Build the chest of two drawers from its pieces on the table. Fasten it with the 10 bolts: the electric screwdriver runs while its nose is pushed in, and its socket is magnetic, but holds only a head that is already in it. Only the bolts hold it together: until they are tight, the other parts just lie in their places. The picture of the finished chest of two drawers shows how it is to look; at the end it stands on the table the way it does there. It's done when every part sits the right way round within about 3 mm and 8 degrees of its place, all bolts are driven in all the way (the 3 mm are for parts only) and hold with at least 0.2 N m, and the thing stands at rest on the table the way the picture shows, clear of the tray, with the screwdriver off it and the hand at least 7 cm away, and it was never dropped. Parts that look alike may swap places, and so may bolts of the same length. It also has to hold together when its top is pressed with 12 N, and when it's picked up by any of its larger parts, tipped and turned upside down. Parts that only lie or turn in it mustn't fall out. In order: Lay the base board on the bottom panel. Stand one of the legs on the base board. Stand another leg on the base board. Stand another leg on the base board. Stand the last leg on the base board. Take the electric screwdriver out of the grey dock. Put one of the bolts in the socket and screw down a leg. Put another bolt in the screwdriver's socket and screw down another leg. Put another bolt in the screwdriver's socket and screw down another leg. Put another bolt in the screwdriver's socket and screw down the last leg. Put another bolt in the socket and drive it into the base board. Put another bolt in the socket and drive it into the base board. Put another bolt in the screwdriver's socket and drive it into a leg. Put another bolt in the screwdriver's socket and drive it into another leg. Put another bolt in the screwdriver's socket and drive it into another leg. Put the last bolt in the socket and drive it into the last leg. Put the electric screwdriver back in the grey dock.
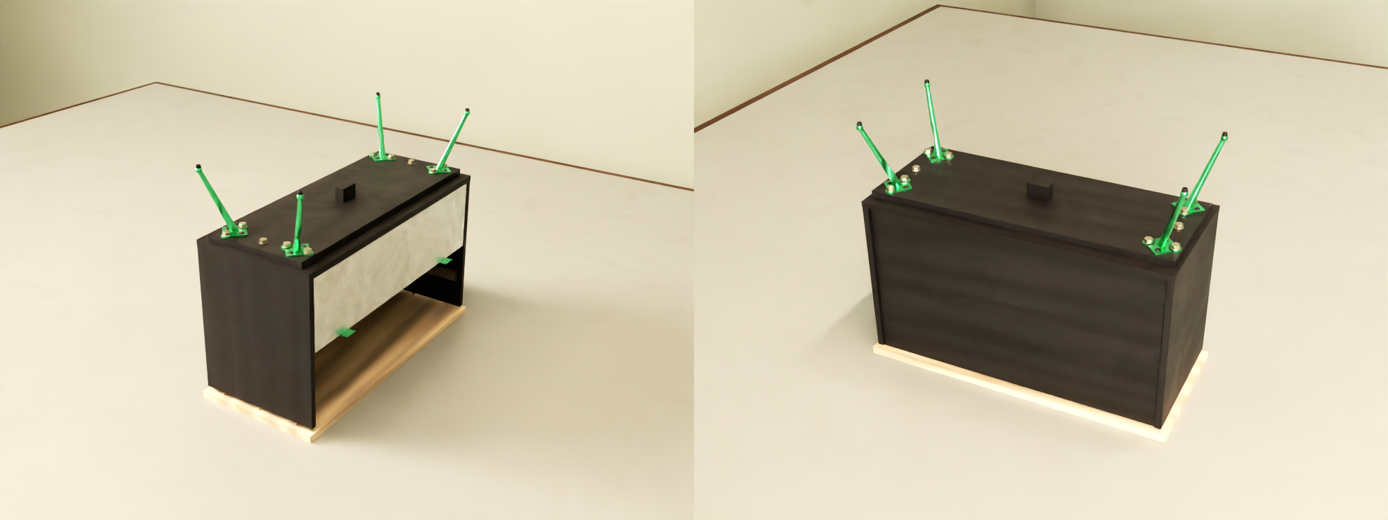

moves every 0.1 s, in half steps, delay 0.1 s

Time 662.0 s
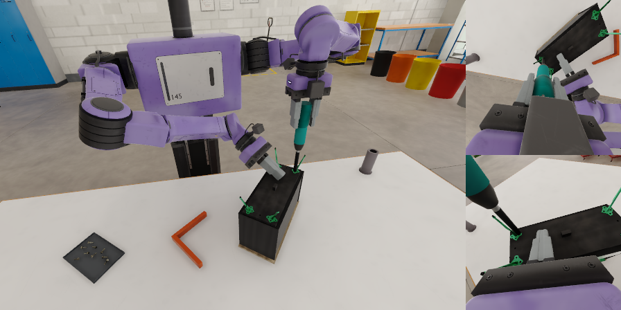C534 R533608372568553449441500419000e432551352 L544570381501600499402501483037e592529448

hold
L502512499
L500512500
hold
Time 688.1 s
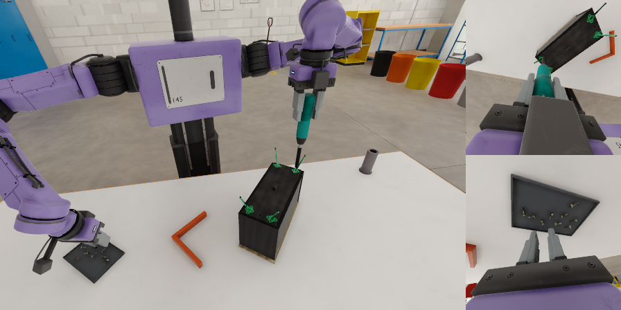C534 R399641344502594533400500505021e345546376 L545565380501600500402501483036e592527447

hold
hold
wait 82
R498506501500502500490
R498516501500504500500
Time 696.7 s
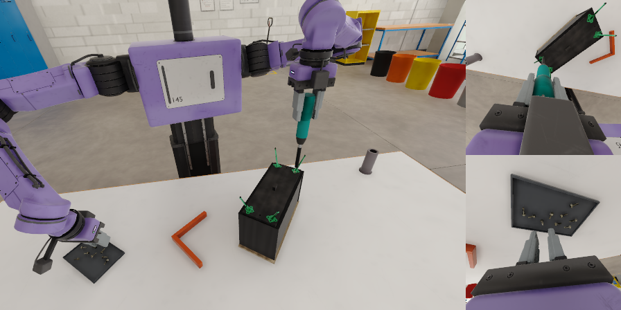C534 R399641344502594533400500505021e345546376 L545565380501600500402501483036e592527447

R496526501500504500489
R498532501
R501530502
R501524504500502500500
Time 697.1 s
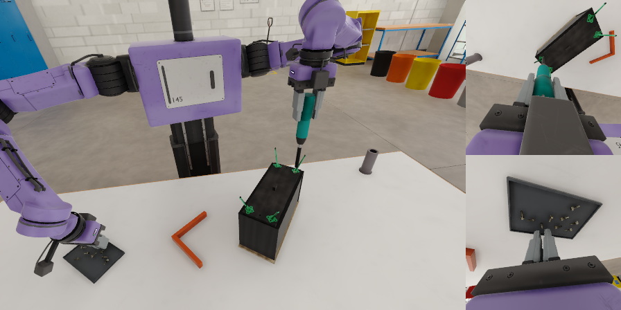C534 R399644344502594533400500507008e346547375 L545565380501600500402501483036e592527447

R501516504
hold
hold
R501504502500500500492
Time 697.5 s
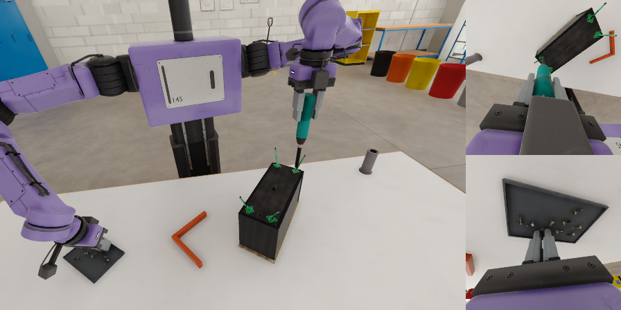C534 R399647344502594533400500508008e347547374 L545565380501600500402501483036e592527447

hold
hold
hold
hold
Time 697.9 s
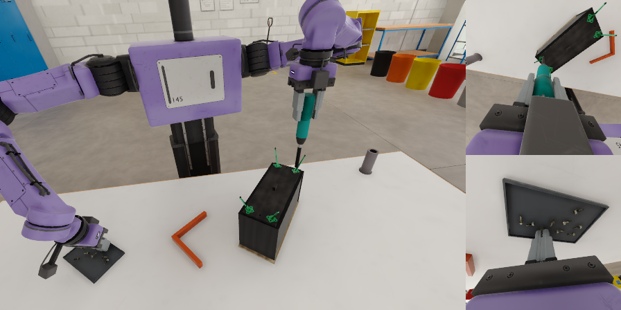C534 R399647344502594533400500508002e347547374 L545565380501600500402501483036e592527447

hold
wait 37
R498488501 L497486499
R498464501 L494466496
R506448500503512501500 L470452483499498498500
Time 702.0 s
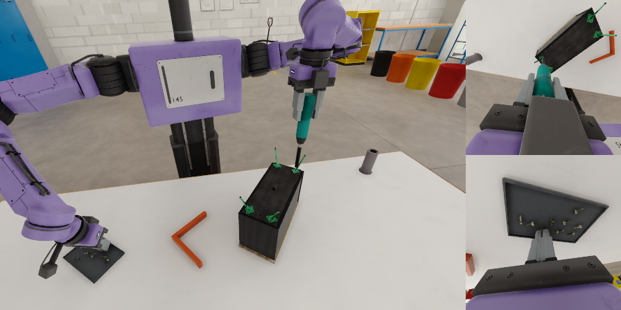C534 R399646344502594533400500508002e347547374 L545564380501600500402501482036e592527447

R522444501506530506500 L438452469497494499500
R535452502510550509500 L407458453497492499500e464450413
R545460501514564514500 L388464443497492499500
R551466501516572515500 L379466435497492499500
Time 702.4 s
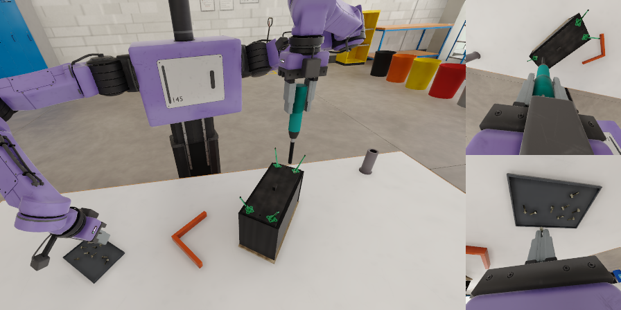C534 R402638345505594535403496524002e346546375 L536557375502600499402501480036e589521440

R556468501519576517500 L375466437497492499500e428448394
R556466503519576517500 L374468439498490501500
R556466503519576519500 L373472442498490501500
R556466503522576520500 L373472442498492501500e408460410
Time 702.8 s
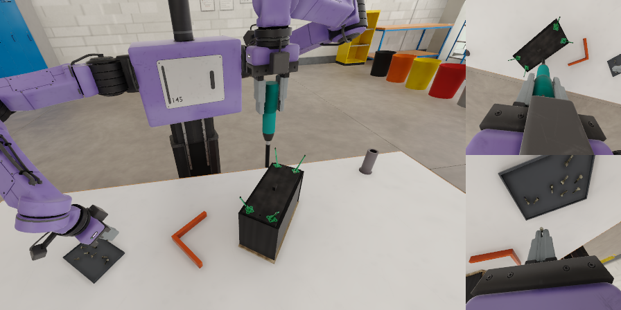C534 R411633345512591541421484559002e348544372 L516552365502600499403502475036e578513423

R558468502524576519500e518494479 L372470440498492501500
R558468501525574521500 L374468439499492503500
R558468501525574523500 L376466438499492503500
R558466501528572524500 L379466442499492503500e385476439
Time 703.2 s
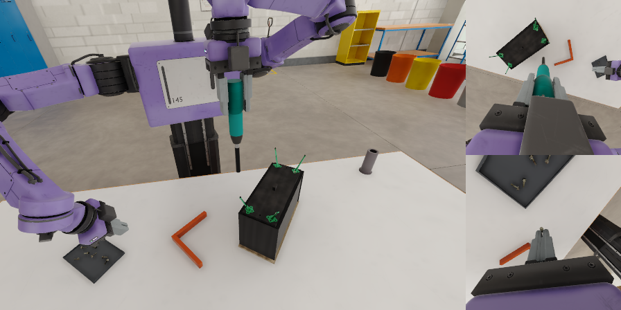C534 R420628345519587545453468582002e351543369 L497548356502600499404502471036e563507410

R558466502530572523500 L384470444501492502500
R556466503530572525500e520490480 L403484454
R556466503532570525500 L429506468501496502500
R556464501533570526500 L457516481
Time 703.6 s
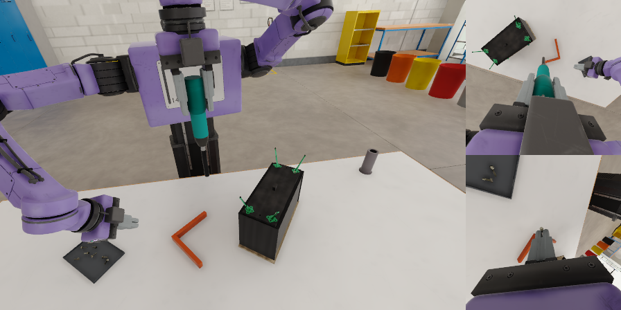C534 R429622346527582550492450586002e354541365 L479544347502600500406502467036e544503401

R556466503535568528500
R557466505536568530500
R557466505536566530500
R556466503538564529500
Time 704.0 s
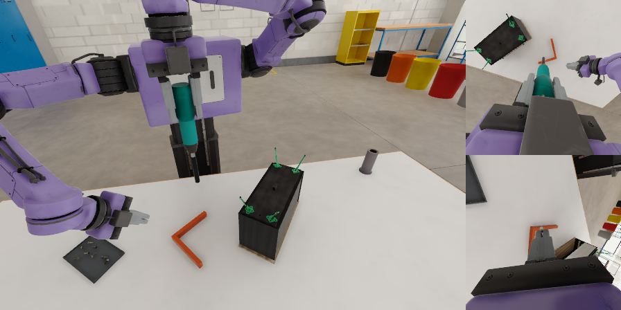C534 R438617346534577554531437571002e358539362 L476546346501600500406501467036e539504399

R554466502539564531500e526488482
R554468502541562530500
R554468504543562531500
R556466503543560531500
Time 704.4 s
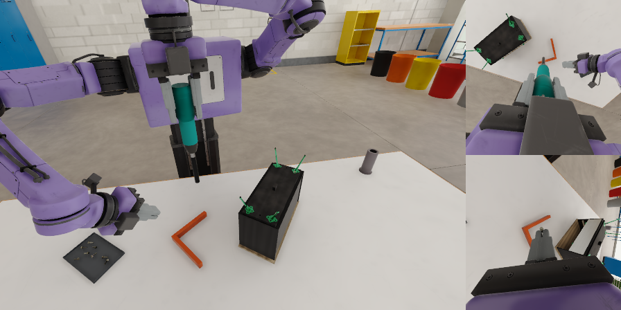C534 R446612346541571557562432541002e362536359 L475546346501600500406501467036e539504399

R556466503546560532500
R556464503546558534500
R556464503548556534500
R556466503548554534500e533484484
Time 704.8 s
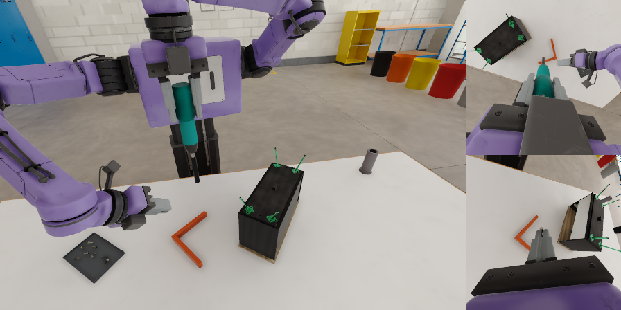C534 R455606346547565560580440501002e367533356 L475546346501600500406501467036e539504399

R555466499549554536500
R555466499551552535500
R556466501551550537500
R553466500551548535500
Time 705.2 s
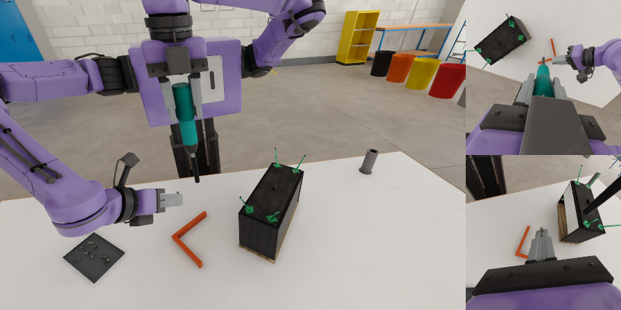C534 R464601346553558562585461464002e373530354 L475546346501600500406501467036e539504399

R551468501550546533500
R544472499544540529500e524492491
R538476499537534525500
R527482499525524516500
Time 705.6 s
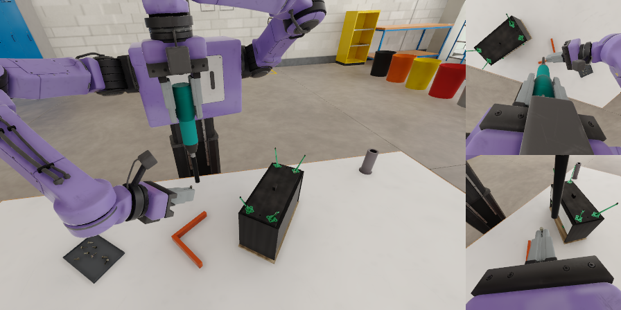C534 R472596346558551563577489437002e378527352 L476546346501600500406501467036e539504399

R515490501514514510500
hold
hold
hold
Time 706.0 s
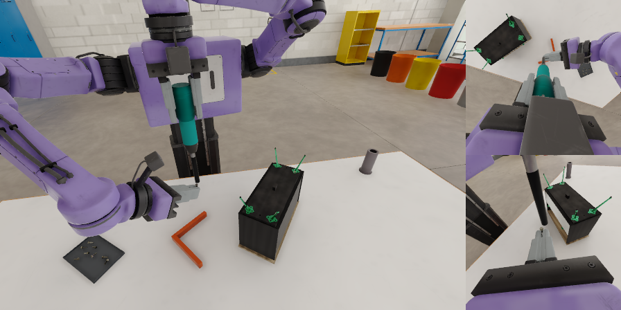C534 R475595346561549563572499431002e380527351 L476546346501600500406501467036e540504399

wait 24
L499500503
L496506506500502500500
L493512511
L493516511
L495516508500502500500
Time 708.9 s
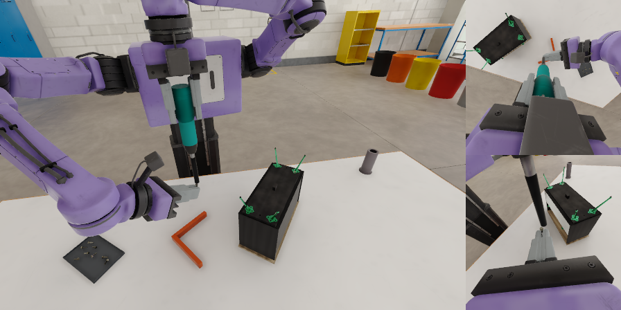C534 R475594346561549563572499431002e380527351 L475547346501600500406501467036e540504398

R500498500 L498512505
hold
R501498502 L499502503
L499500503500498500500
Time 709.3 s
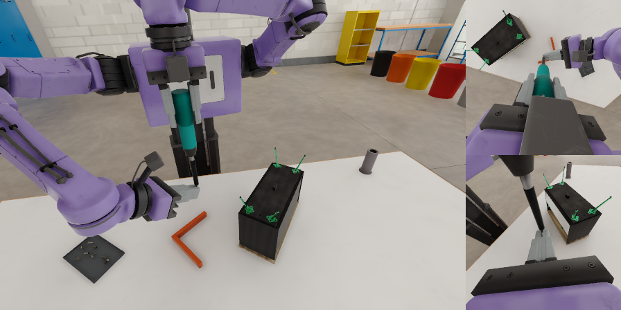C534 R475594346561549563572499431002e380527351 L474550347501600500405501468036e540505398

R500498500 L499500503500494500500
L498498501500490500500e501502497
R502498499 L498498501500486500500
L500498500500486500500
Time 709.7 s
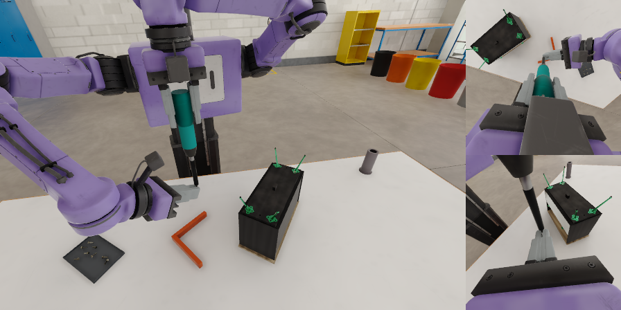C534 R475594346560549563572499431002e380527351 L474550347501600500406501466036e540505398

L500500500500496500500
R498498501 L501500502501508502500
R500498500 L499500503501518502500
L500498500501524502500
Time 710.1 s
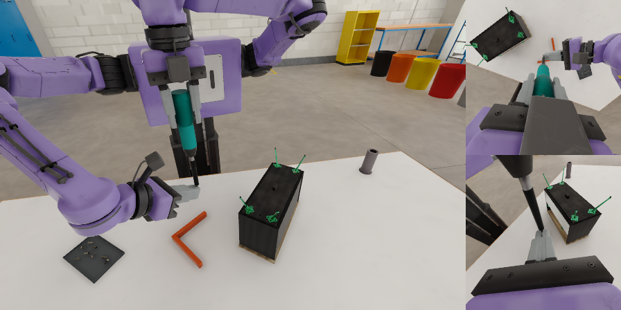C534 R475594346560549563572499431002e380526351 L474550347502600500407502462036e540504398

R501498502 L500498500500524500500
R499498503 L500500500500518500500
L499500503500504500500
L499498503500492500500
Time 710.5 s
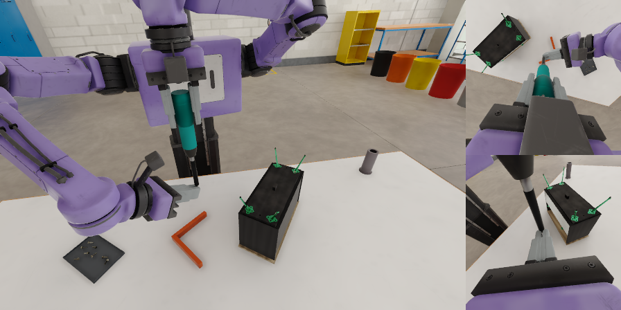C534 R475594346561549562572499431002e380526351 L474550347501600500403501474036e541506397

hold
hold
hold
hold
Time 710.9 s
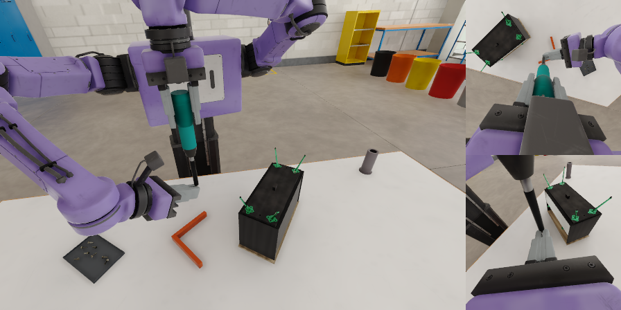C534 R475594346561549563572499431002e380526351 L474550347501600500404501471036e540505398

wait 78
R502500499500500500515
R502500499500500500510
hold
R501500502
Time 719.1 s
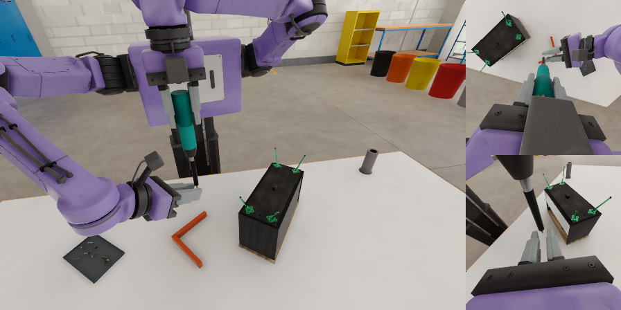C534 R475594346561549563572499431017e380526351 L474550347501600500404501470036e540505398

R494494496
R481484481
R467478478495492498500 L510496498
R457484494483476495500 L528492494499500503500e520510503
